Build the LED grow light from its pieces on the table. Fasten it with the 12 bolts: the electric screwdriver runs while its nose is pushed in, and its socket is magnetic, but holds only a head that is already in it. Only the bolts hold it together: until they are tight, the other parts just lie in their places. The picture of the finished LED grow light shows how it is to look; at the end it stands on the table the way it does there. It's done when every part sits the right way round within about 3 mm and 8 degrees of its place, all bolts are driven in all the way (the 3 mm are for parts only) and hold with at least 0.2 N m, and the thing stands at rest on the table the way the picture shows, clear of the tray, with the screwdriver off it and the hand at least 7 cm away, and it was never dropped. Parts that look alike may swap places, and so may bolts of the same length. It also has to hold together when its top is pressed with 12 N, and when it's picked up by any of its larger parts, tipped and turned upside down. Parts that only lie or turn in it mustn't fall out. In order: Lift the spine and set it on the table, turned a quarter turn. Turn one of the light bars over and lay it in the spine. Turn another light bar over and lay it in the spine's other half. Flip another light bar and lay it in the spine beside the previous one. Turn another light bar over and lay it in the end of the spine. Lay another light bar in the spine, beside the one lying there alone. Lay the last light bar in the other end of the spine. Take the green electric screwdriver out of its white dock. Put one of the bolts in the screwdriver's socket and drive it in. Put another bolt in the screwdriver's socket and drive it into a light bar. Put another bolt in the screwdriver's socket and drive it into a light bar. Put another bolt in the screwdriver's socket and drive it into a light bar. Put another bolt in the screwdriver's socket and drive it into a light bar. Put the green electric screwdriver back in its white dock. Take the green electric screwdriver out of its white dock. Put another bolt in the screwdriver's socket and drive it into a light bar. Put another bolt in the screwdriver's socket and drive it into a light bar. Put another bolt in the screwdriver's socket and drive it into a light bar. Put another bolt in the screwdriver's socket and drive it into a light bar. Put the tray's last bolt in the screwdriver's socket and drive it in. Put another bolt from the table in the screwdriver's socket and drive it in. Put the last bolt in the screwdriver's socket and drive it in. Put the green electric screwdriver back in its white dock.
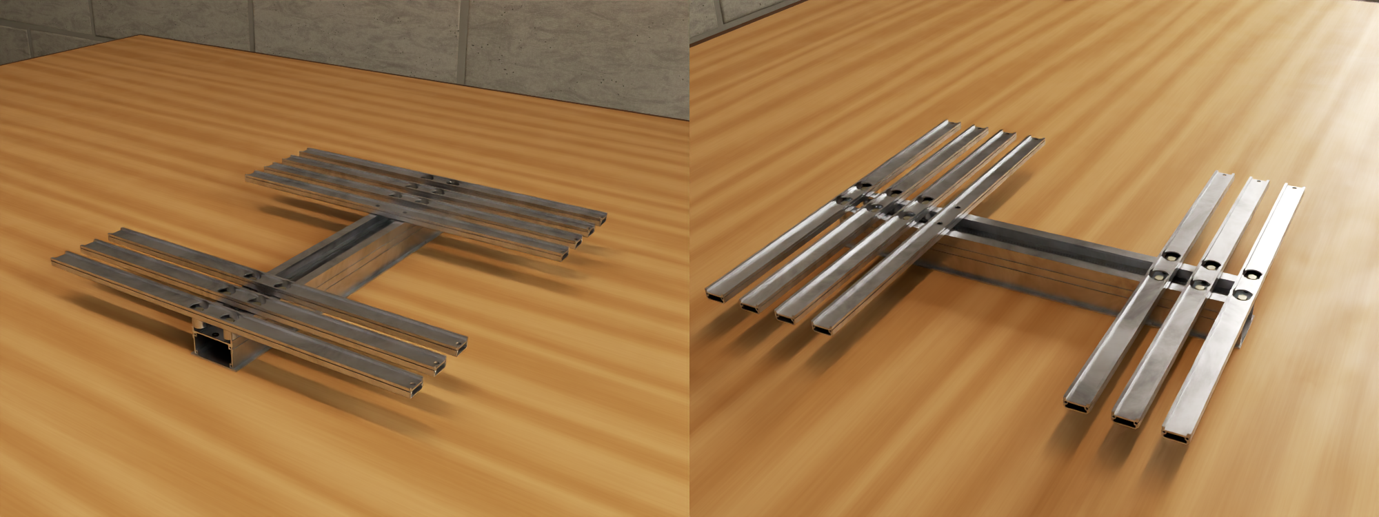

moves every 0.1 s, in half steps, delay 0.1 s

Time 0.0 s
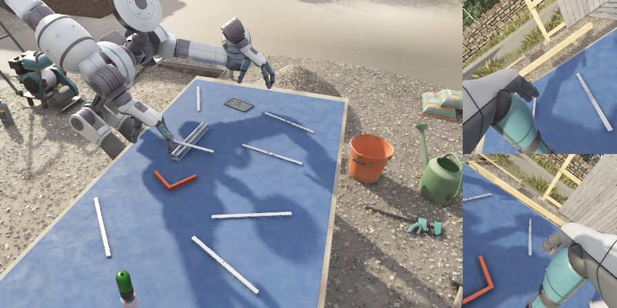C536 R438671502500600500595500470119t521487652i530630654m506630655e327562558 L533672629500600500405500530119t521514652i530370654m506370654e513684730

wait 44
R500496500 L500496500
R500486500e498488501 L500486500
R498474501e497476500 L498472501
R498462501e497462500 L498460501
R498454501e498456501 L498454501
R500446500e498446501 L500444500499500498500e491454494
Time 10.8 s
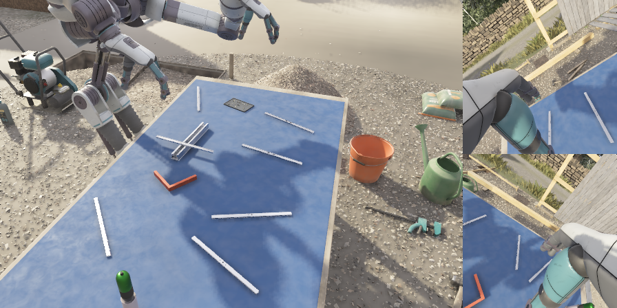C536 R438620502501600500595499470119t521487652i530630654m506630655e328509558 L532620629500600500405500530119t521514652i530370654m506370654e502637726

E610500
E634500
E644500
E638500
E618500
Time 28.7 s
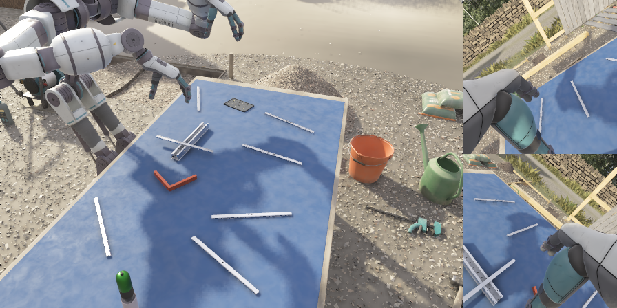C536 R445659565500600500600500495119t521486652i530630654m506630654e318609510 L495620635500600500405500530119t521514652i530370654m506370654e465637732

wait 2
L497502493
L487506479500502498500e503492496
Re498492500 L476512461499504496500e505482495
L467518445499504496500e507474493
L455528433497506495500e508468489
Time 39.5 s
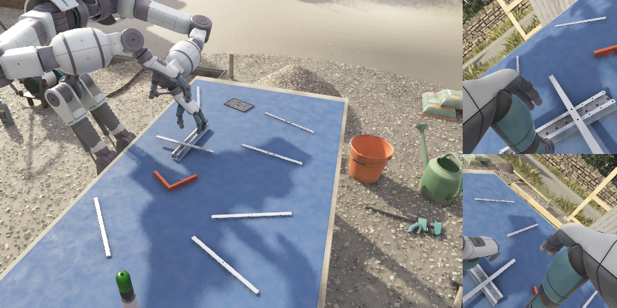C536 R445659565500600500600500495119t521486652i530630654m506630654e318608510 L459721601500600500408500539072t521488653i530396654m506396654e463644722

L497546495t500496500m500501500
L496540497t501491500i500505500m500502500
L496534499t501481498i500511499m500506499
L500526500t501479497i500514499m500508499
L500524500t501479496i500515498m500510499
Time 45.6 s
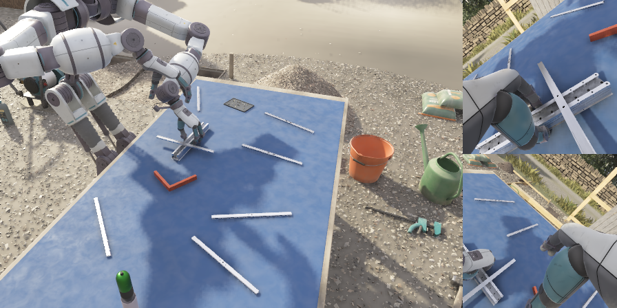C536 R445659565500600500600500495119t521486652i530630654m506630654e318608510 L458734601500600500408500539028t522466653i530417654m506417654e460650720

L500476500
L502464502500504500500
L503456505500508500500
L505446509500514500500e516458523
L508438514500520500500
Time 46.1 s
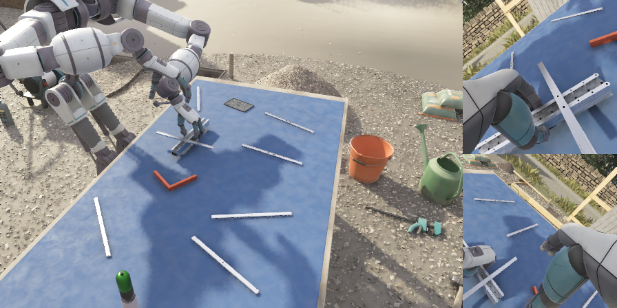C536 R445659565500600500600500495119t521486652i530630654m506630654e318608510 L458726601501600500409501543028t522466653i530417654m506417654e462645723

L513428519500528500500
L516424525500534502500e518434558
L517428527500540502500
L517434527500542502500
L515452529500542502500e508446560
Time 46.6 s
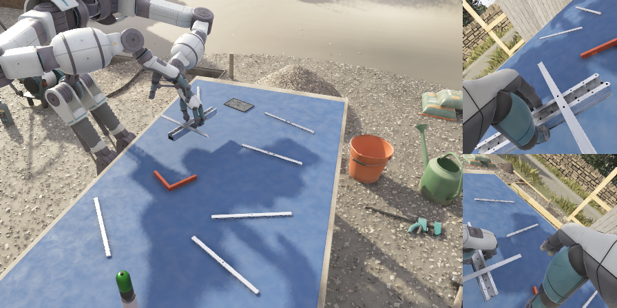C536 R445659565500600500600500495119t521486652i530630654m506630654e318607510 L462708607501600500427500569028t522466653i530417654m506417654e466629737

L515462527500540502500
L515478527500540502500
L517488527500540502500e500462545
L517496527500542502500
L515498527500542502500
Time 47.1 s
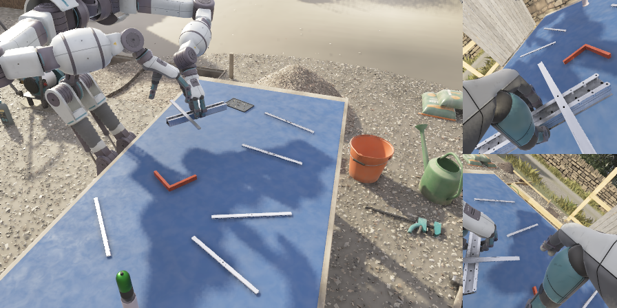C536 R445659565500600500600500495119t521486652i530630654m506630654e318608510 L465703613501600501453500588028t522466653i530417654m506417654e467619749

L515502527500540502500e497462526
L516510525500540502500
L516522525500540502500
L516536525500542502500
L516548523500540500500t504467488
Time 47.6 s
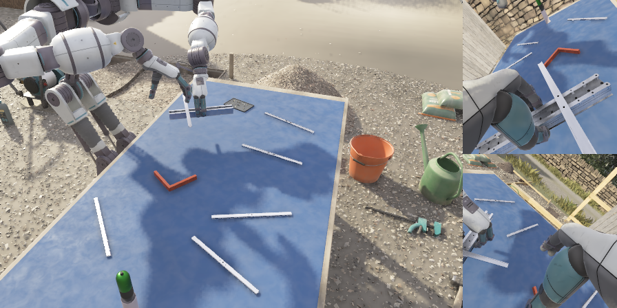C536 R445659565500600500600500495119t521486652i530630654m506630654e318608510 L469707620500600500491500600028t522466653i530417654m506417654e466613753

L518558524500540500500
L514564525500540502500e496548499
L514562523500536502500t503467488
L511556518500530500500
L507550516500524500500
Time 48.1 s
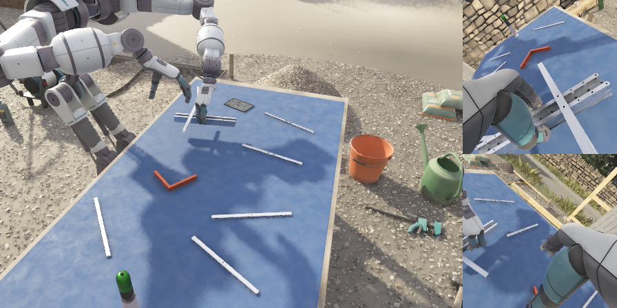C536 R445659565500600500600500495119t521486652i530630654m506630654e318608510 L473723626500600500523500597028t522466653i530417654m506417654e465624753

L505542509500516500500
L503534505500508500500e497524491
L500526500
L500520502
L500512500
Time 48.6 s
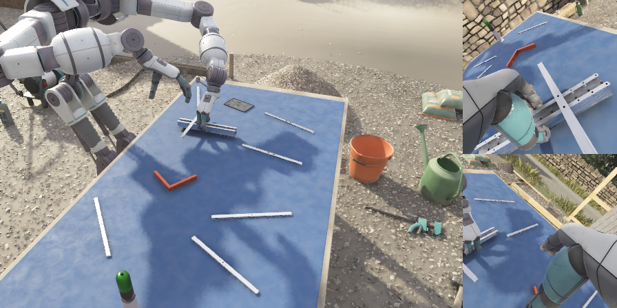C536 R445659565500600500600500495119t521486652i530630654m506630654e318608510 L474732627500600500530500595028t522466653i530417654m506417654e464632752

L500506500
L498502500
hold
hold
hold
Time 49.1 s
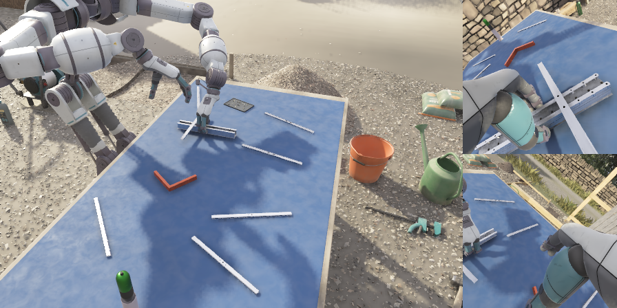C536 R445659565500600500600500495119t521486652i530630654m506630654e318608510 L473733627500600500530500595028t522466653i530417654m506417654e464632752

L500498500500502500500
hold
hold
L500496500
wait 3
L500498500
L500500500
hold
L500500500
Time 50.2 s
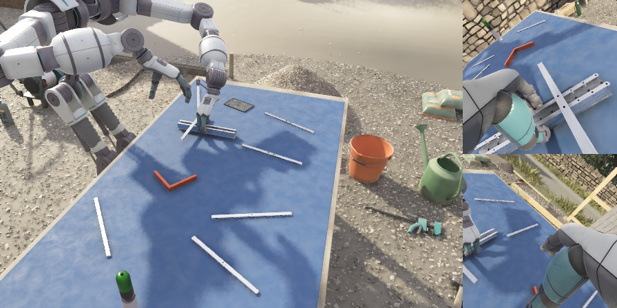C536 R445659565500600500600500495119t521486652i530630654m506630654e318608510 L474733627500600500531500595028t522466653i530417654m506417654e464633752

L500500500
L500502500
hold
L500500500
L498500500
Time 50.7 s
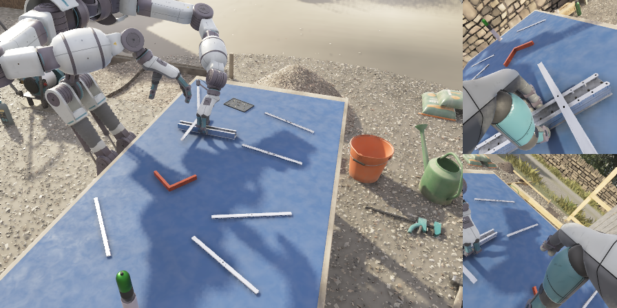C536 R445659565500600500600500495119t521486652i530630654m506630654e318608510 L474734627500600500531500595028t522466653i530417654m506417654e464633752

hold
L500500500
L500502500
L500498500
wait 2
Lt502467488
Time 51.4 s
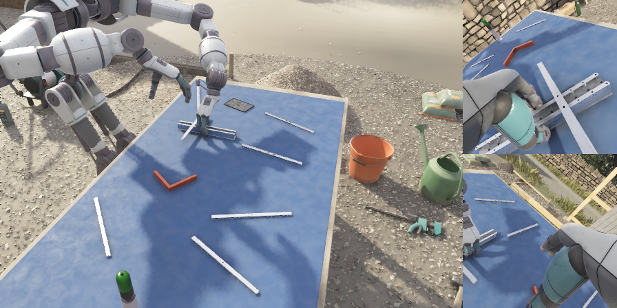C536 R445659565500600500600500495119t521486652i530630654m506630654e318608510 L474734627500600500531500595028t522466653i530417654m506417654e464634752

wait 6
L500500500t501478493i500515495m500508497
Lt500495499i500504499m500502499
Lt500501500i500499500m500499500
hold
Li500499500m500499500
Lt500500499m500499500
Lt500503500i500497500m500496500
Lt500508500i500493500m500493500
Lm500495500
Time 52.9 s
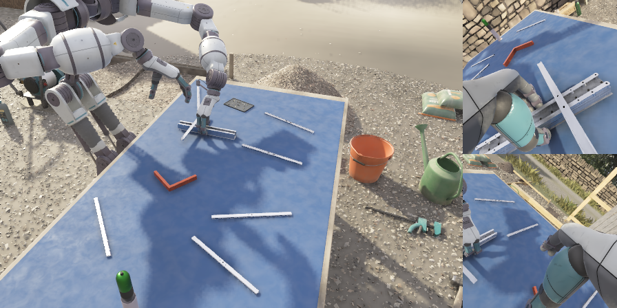C536 R445659565500600500600500495119t521486652i530630654m506630654e318608510 L474734627500600500531500595037t522470653i530413655m506413655e464634752

Lt499503500i500497500m500499500
Lt499501500m500499500
Lt500503500i500497500m500496500
Lt500505500i500495500m500494500
Lm500496500
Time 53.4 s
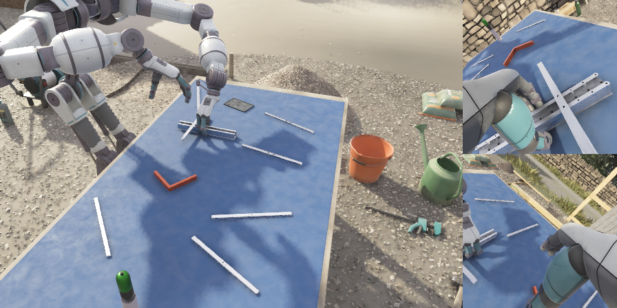C536 R445659565500600500600500495119t521486652i530630654m506630654e318608510 L474734627500600500531500595052t521478653i530406655m506405655e464634752

hold
hold
L500498500
L500494500
L500488500
L500478500
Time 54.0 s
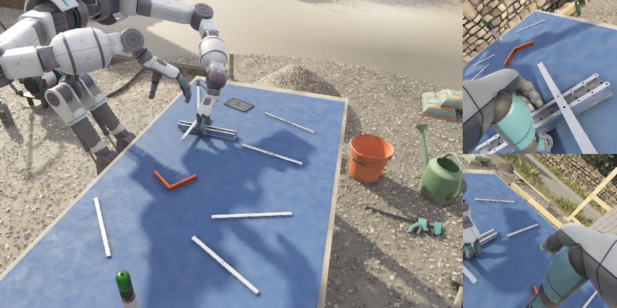C536 R445659565500600500600500495119t521486652i530630654m506630654e318608510 L473733627500600500531500595056t521480653i530404655m506404655e464633752

L500468500
L500458500
L500452500e505468507
L500442500
L500438498
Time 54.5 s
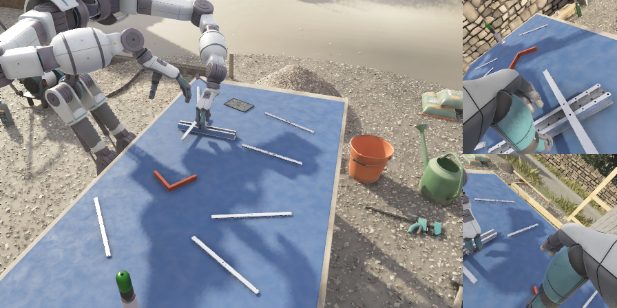C536 R445658565500600500600500495119t521486652i530630654m506630654e318608510 L474721627500600500531500595056t521480653i530404655m506404655e465627754

L500448500
L502464500
L502482500
hold
hold
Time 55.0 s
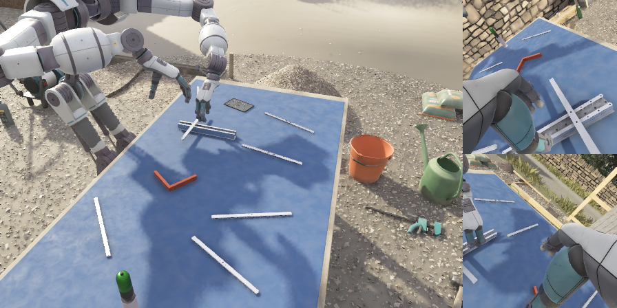C536 R445659565500600500600500495119t521486652i530630654m506630654e318608510 L474714627500600500531500595056t521480653i530404655m506404655e465623755

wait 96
Lt500501500i500499500
Lt500507501i498491501m500510496
Lt500519501i495479501m501527478
Lt500524501i493476500m502537456
Lt501523498i494481497m502528452
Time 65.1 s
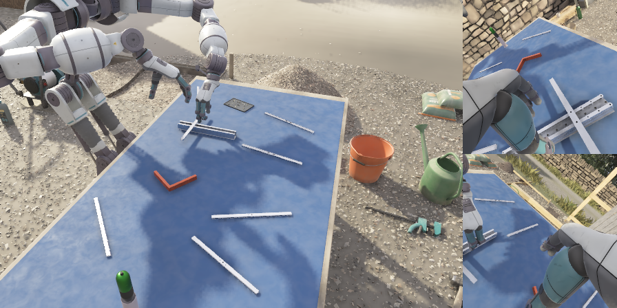C536 R445659565500600500600500495119t521486652i530630654m506630654e318608510 L474714627500600500531500595070t521498655i525382656m507434629e465623755

Lt501515497i497488497m502512465
Lt500508498i499494498m501501485
Lm500501493
Lm500501497
hold
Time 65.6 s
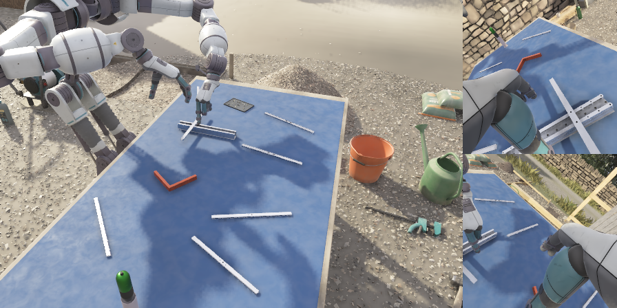C536 R445659565500600500600500495119t521486652i530630654m506630654e318608510 L474714627500600500531500595085t521514652i522370653m508446593e465623755

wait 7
Lt500496501
L499500506500502500500t500492501i499504501
L498502514500504500500t500489501i499507502e499496508
L497504530500510500500t500489500i500509501
L494504546500518500500t500490500i500510501
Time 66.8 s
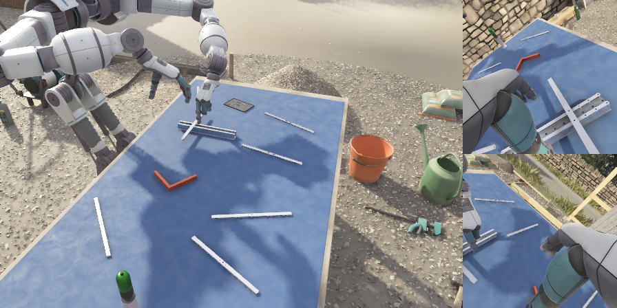C536 R445658565500600500600500495119t521486652i530630654m506630654e318608510 L473714630500600500534500594069t522502653i521378655m508446593e464623757

L490510567500526502500t500490500i500510500
L491512584500532502500t500490500i500509500e482516556
L489514596500536502500t500490497i500510500
L489514598500538502500t501490490i500510496
L486516601502538502500t502489483i501510490e478510553
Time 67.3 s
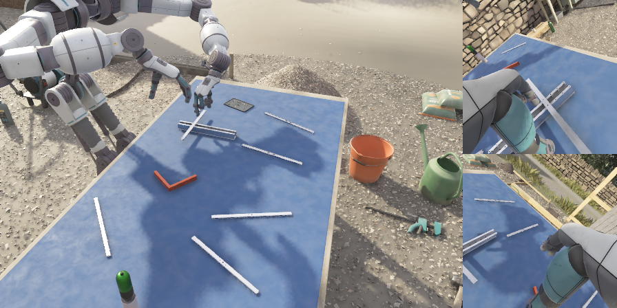C536 R445658566500600500600500495119t521486652i530630654m506630654e318608510 L471717651500600499558501581043t522485649i521396654m508446593e459627772

L486514601502540502500t502492484i502509485
L488512601502540502500t501494490i503509485
L488516601502540502500t500493496i502509491e480500545
L488516601502540502500t500491499i502509496
L488512601502540500500t500491500i501506499
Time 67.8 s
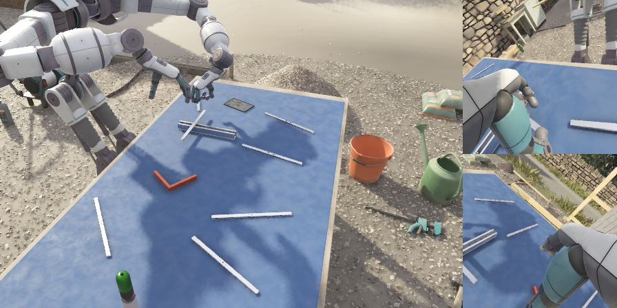C536 R445659565500600500600500495119t521486652i530630654m506630654e318608510 L467721676499600498582502557022t524471633i525412635m508446593e454628785

L488512601502538502500t500495500i500505500e481492539
L488512600502538502500t500499500i500505500
L488512600504540503500
L489514598504540501500t500499500e480492533
L491512588502534500500t500501500
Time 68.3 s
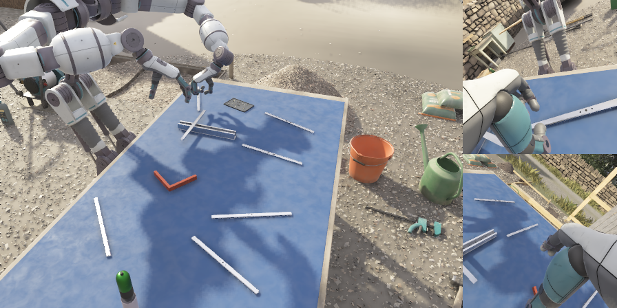C536 R445658565500600500600500495119t521486652i530630654m506630654e318608510 L464724701497600498597503526014t524466633i526419635m509446593e448627795

L493510574502528500500t501498499i501504499m500500499
L492508555502522502500t501494497i501508497m500501496
L496504536504514501500t501491497i502509497
L499502518504508501500t499500501i499496501m500499502
Lm500499503
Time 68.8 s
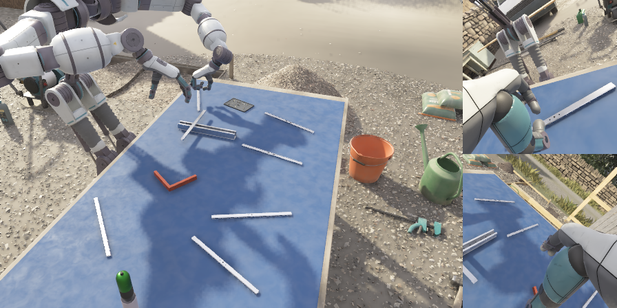C536 R445658566500600500600500495119t521486652i530630654m506630654e318608510 L463725714497600500599503510003t525460631i527426633m509447590e445626800

hold
Lt500502501
hold
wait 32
L498502502e502494500
L495508503
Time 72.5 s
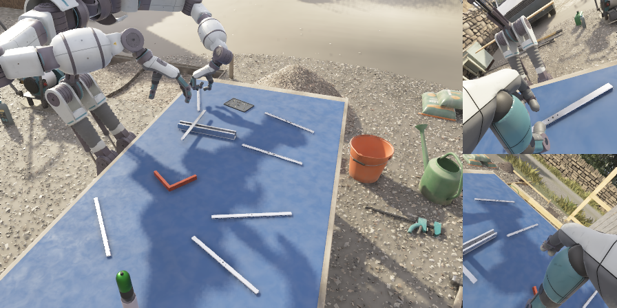C536 R445659565500600500600500495119t521486652i530630654m506630654e318608510 L463725714497600500600503509011t524464633i526419635m509446592e445626800

L491516506
L485526514
L481534517498500500500
L480540519
L485538516
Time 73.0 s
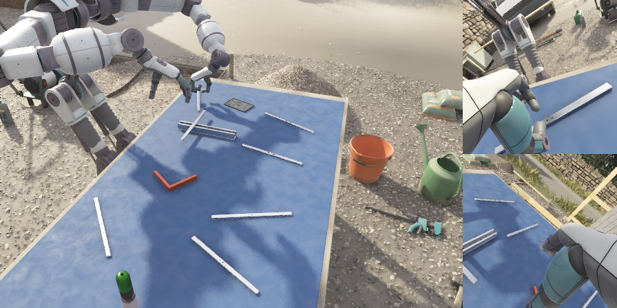C536 R445658566500600500600500495119t521486652i530630654m506630654e318608510 L459733718497600499600503509011t524464633i526419635m509446592e443628802

L490534510
L495526505e501504496
L496522501
L500514500
L498512502
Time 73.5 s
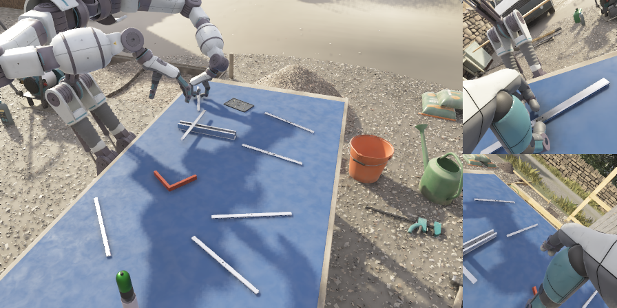C536 R445659565500600500600500495119t521486652i530630654m506630654e318608510 L457739718497600499600504509011t524464633i526419635m509446592e443630801

L502506500
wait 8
L500502500
hold
L500504500
L500500500
hold
hold
hold
